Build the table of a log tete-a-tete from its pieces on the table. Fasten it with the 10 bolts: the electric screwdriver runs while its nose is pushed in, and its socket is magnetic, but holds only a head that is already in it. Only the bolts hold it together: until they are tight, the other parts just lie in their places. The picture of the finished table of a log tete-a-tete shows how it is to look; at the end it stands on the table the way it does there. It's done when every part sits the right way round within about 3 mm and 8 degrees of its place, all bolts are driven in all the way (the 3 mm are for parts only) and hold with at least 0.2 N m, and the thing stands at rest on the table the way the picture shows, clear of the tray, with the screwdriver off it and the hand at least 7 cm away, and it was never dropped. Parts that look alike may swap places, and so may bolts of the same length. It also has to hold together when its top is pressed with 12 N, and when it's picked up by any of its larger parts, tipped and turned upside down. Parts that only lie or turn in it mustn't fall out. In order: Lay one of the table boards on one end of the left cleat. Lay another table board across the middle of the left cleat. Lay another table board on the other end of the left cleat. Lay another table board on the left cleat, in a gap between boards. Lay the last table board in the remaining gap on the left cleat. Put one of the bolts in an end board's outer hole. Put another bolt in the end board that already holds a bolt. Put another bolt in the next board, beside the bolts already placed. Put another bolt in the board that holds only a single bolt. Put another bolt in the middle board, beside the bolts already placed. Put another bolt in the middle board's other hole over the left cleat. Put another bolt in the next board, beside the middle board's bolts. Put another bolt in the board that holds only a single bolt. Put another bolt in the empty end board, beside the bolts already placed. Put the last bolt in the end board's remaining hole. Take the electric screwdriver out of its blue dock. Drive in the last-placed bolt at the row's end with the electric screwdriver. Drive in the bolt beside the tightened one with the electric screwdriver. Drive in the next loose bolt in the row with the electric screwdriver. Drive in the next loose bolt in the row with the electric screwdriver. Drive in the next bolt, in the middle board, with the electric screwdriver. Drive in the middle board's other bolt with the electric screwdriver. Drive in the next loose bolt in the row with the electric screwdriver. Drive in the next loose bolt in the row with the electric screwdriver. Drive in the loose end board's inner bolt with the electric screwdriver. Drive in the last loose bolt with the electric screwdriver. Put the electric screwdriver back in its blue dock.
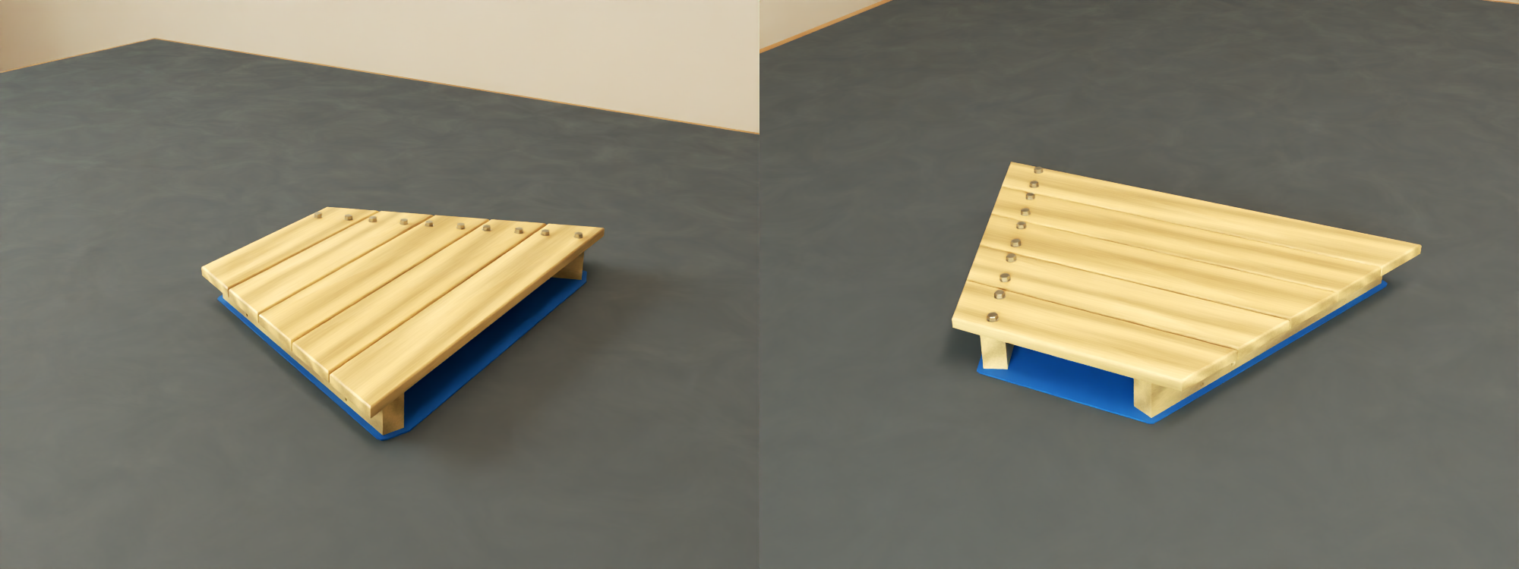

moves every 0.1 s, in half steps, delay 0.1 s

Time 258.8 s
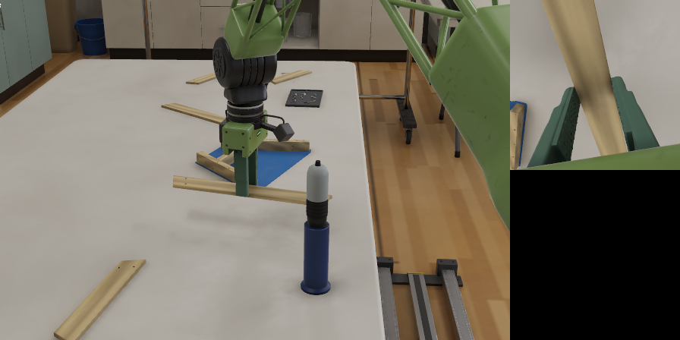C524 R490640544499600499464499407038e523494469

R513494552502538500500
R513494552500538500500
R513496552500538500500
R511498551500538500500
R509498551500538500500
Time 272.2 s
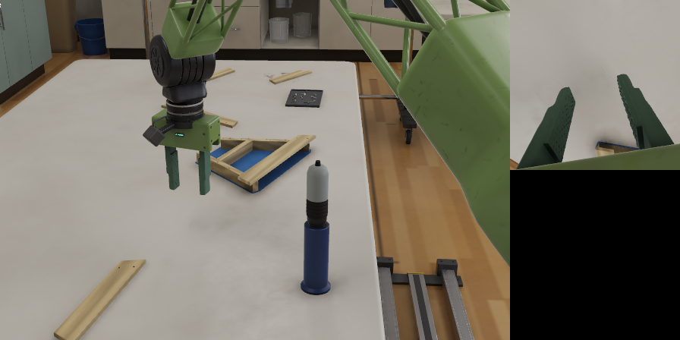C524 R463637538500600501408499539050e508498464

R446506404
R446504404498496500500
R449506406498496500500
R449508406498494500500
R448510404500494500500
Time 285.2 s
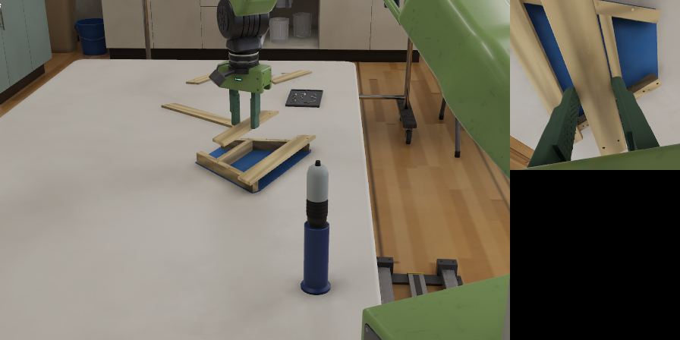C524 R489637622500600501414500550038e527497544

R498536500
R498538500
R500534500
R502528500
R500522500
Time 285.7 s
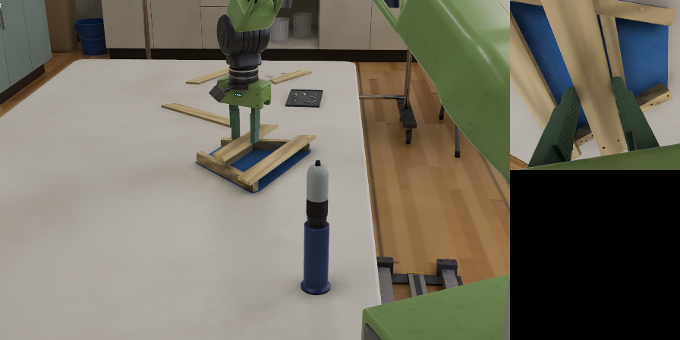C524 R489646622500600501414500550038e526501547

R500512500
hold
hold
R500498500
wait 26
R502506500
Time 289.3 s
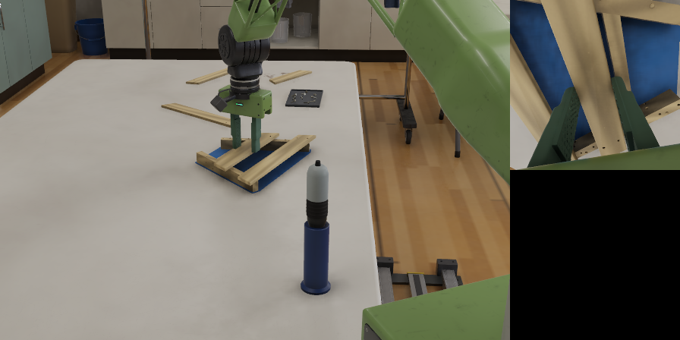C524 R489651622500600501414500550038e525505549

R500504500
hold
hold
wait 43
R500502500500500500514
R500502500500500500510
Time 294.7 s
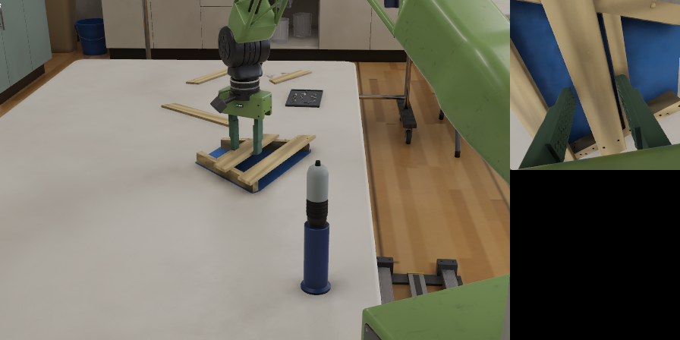C524 R489651622500600501414499550048e525505549

R500472520500502500505
R500468535500506500500
R500466547500508500500
R500470559500508500497
R502474567500508500500
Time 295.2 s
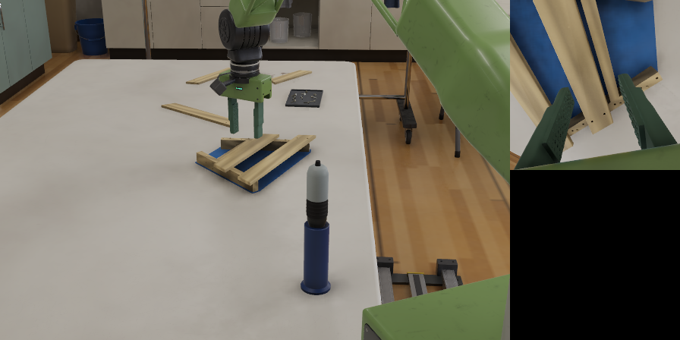C524 R489643630500600501416499554053e527504550

R502482571500510500500
R502488571500510500500
R501490563500508500500
R499494551500508500500
R498498537
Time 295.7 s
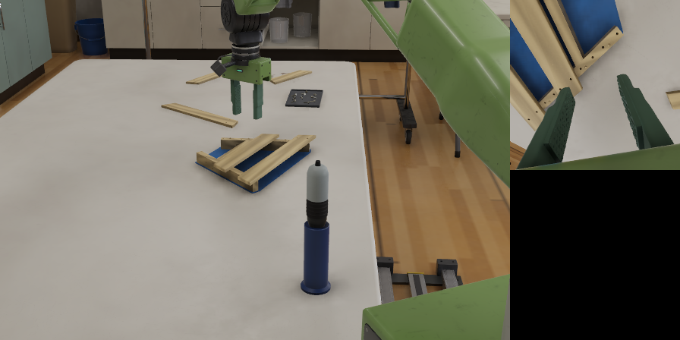C524 R490638648500600500420500561050e529514557

R500500524500504500500
R500502512
R501500504
hold
hold
hold
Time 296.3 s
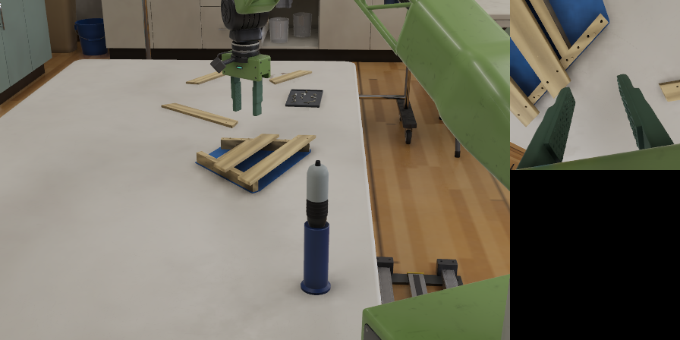C524 R489638652500600500422500563050e529519559

hold
B501499500
B506497499
B514493499
B522489498
B528486498
B535484497
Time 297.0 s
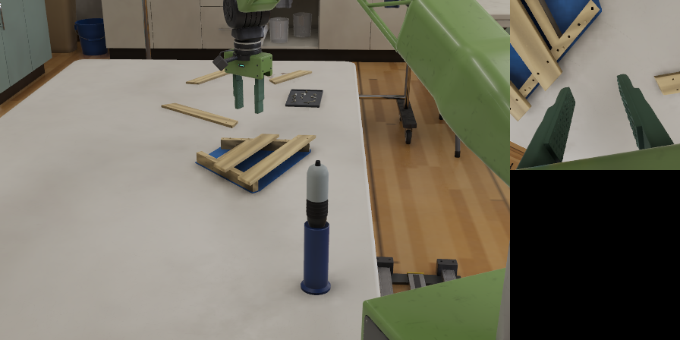C524 R491638658500600501422500563050e530518565

B541481497
B546477496
B551475495
B556474495
B560472495
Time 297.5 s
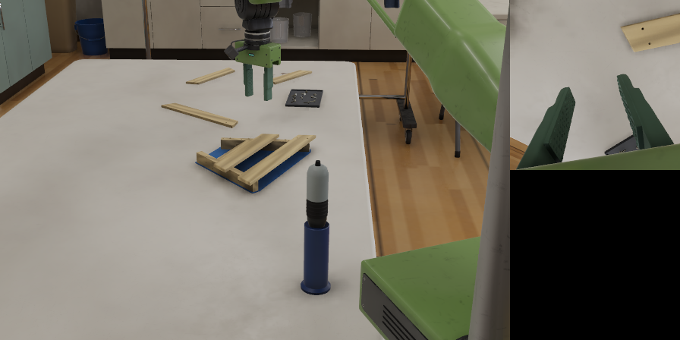C524 R497638684500600501423500564050e535518591

B563471495
B565471494
B566470494
B566470494
B566471495
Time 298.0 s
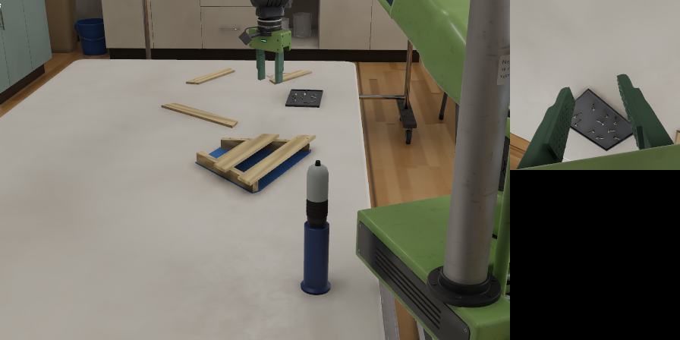C524 R507638727500600500425500566050e543518637

B565472495
B563472495
B560474495
B556477495
B551478495
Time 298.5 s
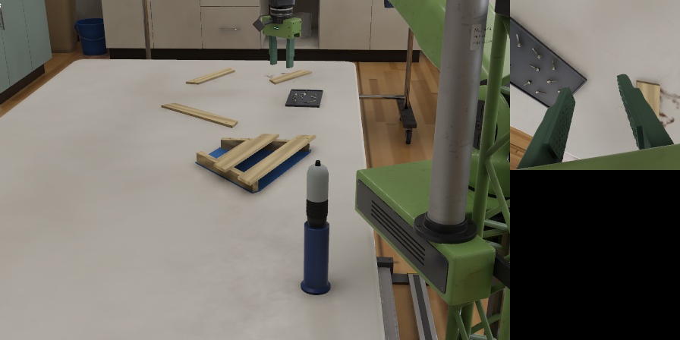C524 R515638765500600500426500567050e549518674

B546480496
B541483497
B535486497
B528489497
B521492498
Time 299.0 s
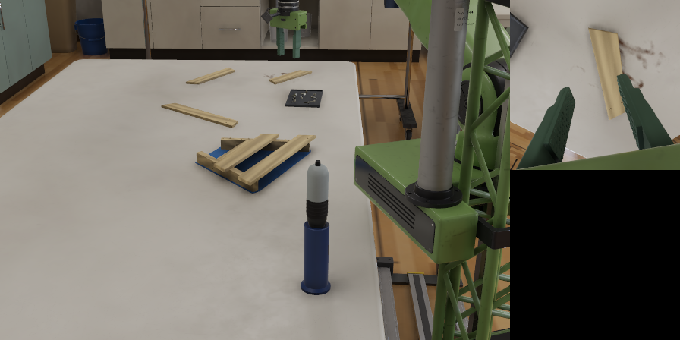C524 R520639789500600500427500568050e553519693

B513495499
hold
hold
hold
hold
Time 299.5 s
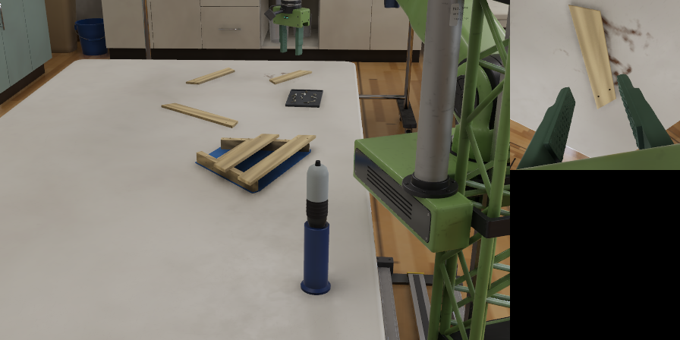C524 R522638795500600500427500568050e554518700

hold
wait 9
R500502500
R498504500
R498510500500502500500
R496514501
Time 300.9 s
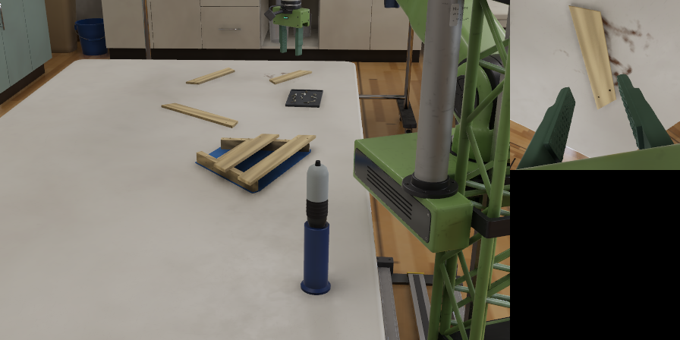C524 R522639796500600500427500568050e554519700

R496520499500504500500
R496524499
R496526499500502500500
R498526500500502500500
R498520500
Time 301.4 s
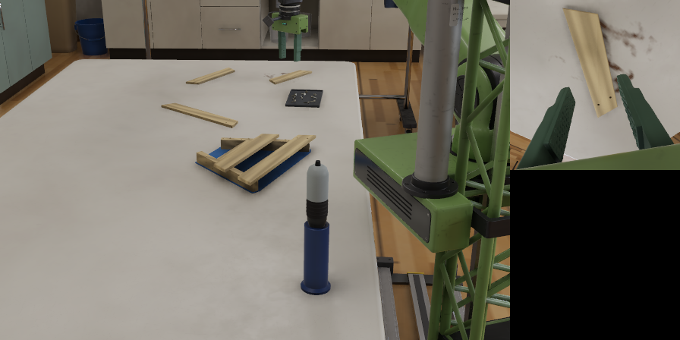C524 R521645795500600500429500570050e553523702

R500512500
R500506498
hold
hold
hold
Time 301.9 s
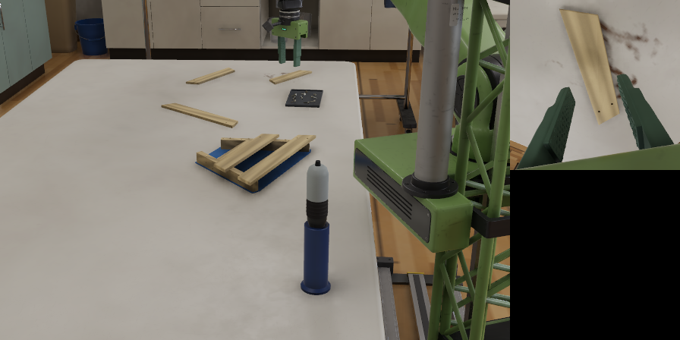C524 R521647795500600500429500571050e553523702

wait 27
R500504502
R500512502
R500526502
R498538502
R499542504
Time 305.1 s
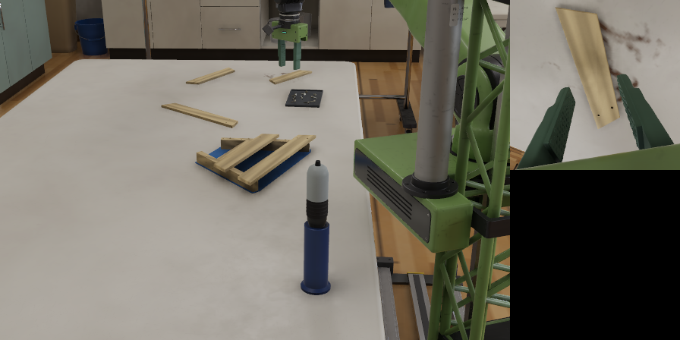C524 R521651796500600501429500571050e553525703

R498534502
R500522502
R500512500
R500508500
hold
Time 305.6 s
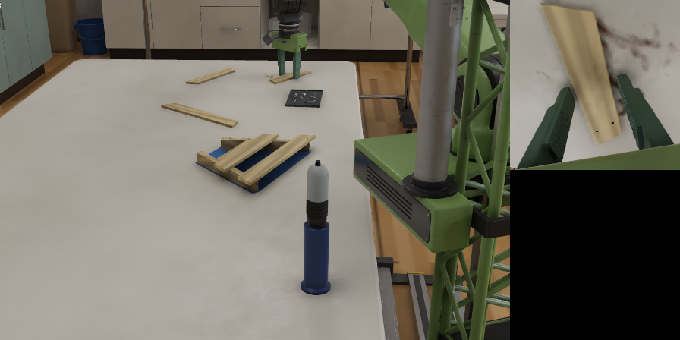C524 R521658796500600500429500571050e552530705

R500502500500500500482
hold
hold
hold
R500500500
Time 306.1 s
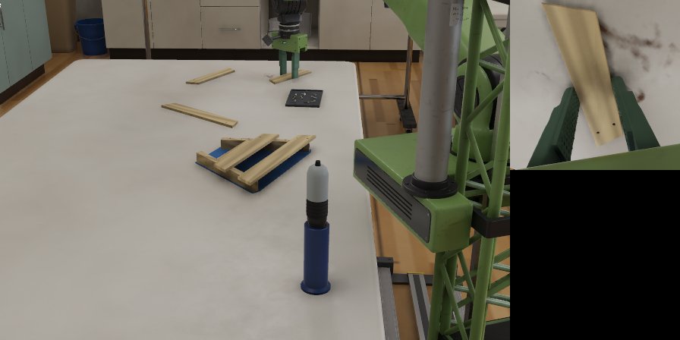C524 R521658796500600500429500571038e552531705

R500500500500500500494
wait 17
R500496500
R502488498
R502478489
R500468478
R497460462
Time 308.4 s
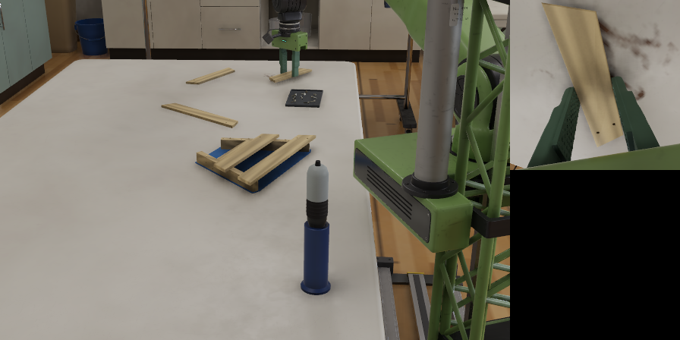C524 R521656795500600500429500571038e552528704

R498458441
R496462430
R495468424500502500500
R494474420
R497476417
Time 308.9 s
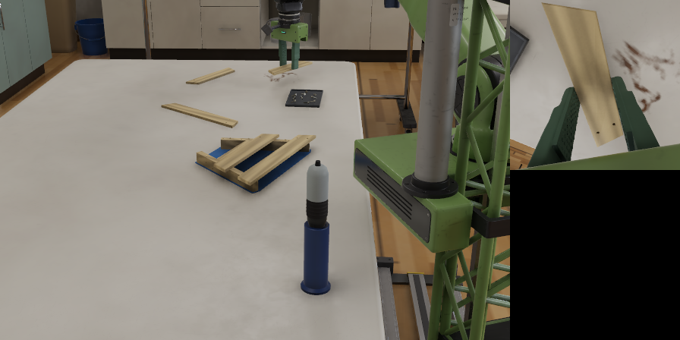C524 R520646780500600501430499571038e552511695

R497480415
R497486417
R496490421
R495492428
R495496440
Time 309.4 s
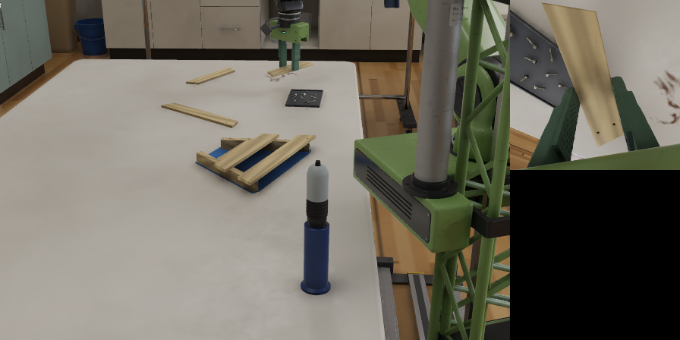C524 R519642758500600501430499571038e550495683

R497498460
R500502478
hold
hold
hold
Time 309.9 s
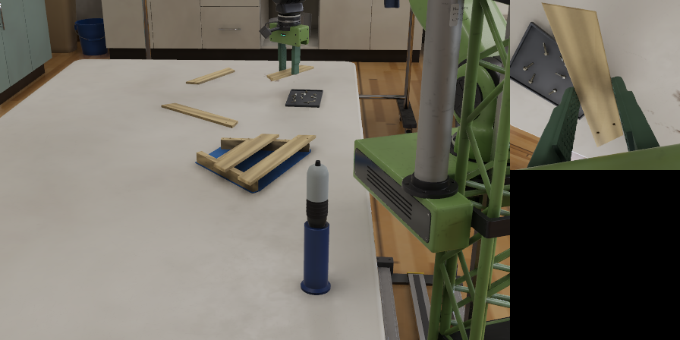C524 R518641748500600501430499571038e549491679

hold
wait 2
B493503508
B480508523
B465513540
B455519553
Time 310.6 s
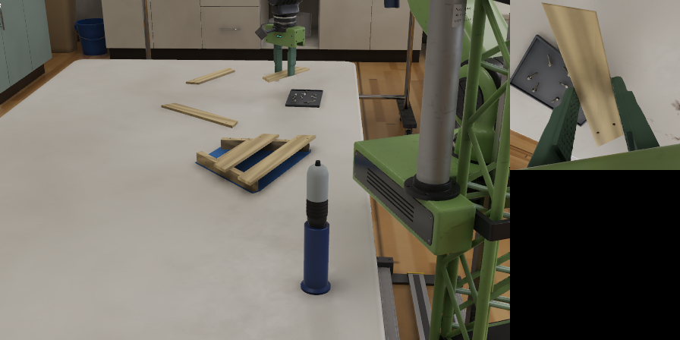C524 R509642739500600500427500568038e540491667

B450524560
B451526560
B457525554
R500500502500502500500 B467521543
B480514527
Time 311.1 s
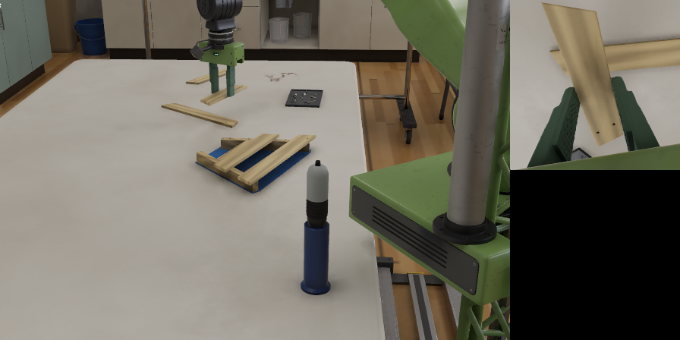C524 R469641691500600501415500553038e515491631

hold
hold
hold
hold
hold
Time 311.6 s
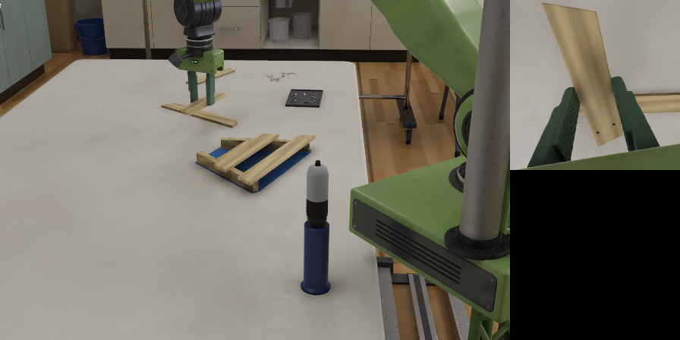C524 R461641679500600501413500550038e509491621

hold
hold
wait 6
R500500498
R503496491
R505494481
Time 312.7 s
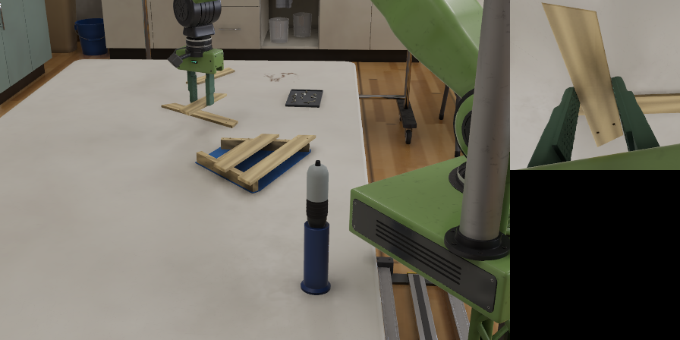C524 R460641678500600501413500550038e509491620

R508490464
R511490449
R515488436
R516488430
R515492424
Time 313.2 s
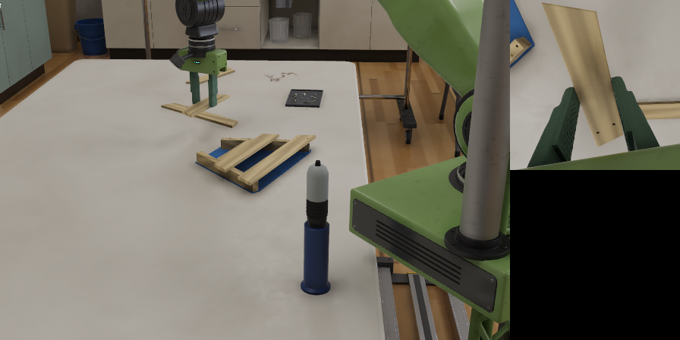C524 R463639666500600501413499550038e510484614

R515496422
R517498422
R517502424498502498500
R517508426
R515516426498500500500
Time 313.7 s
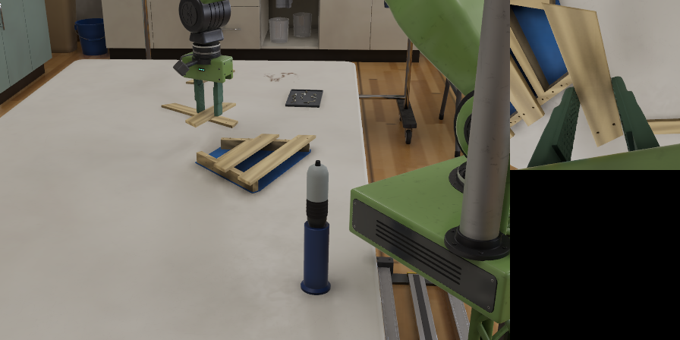C524 R468638646500600501414500550038e510476604

R513522437
R511528449
R508534466
R506534479
R505528491
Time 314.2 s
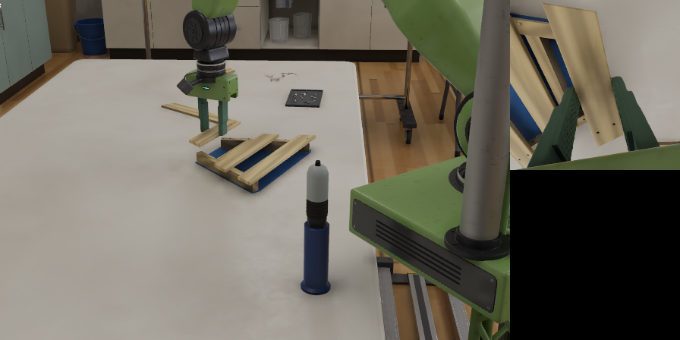C524 R471646632500600500413500550038e505477600

R502520498
hold
hold
hold
R500500500
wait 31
R500504500
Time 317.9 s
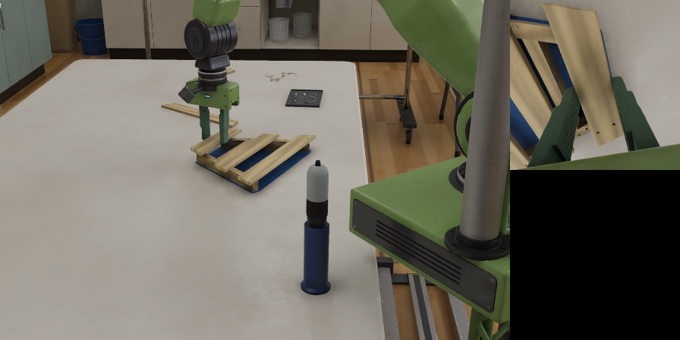C524 R471649631500600500413500550038e504479602

R502510502
R502512502
R502510502
R500508500
R500508500
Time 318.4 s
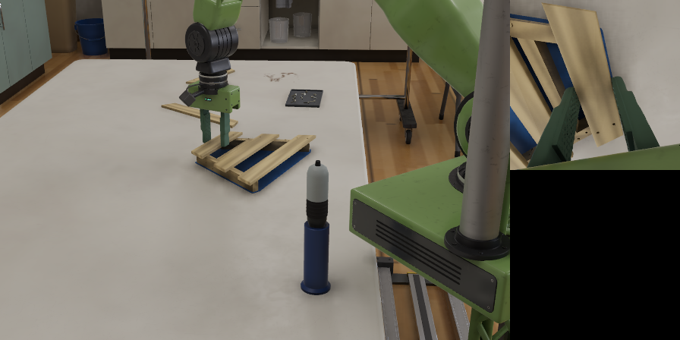C524 R471651632500600500413500550038e503480603

hold
hold
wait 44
R500502500500500500514
R500502500500500500510
hold
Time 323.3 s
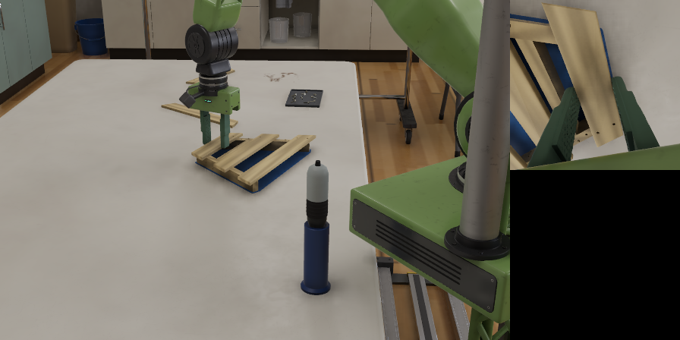C524 R471652632500600500413500550040e502481603

hold
hold
R500496500
R502488500
R503480506500496500500
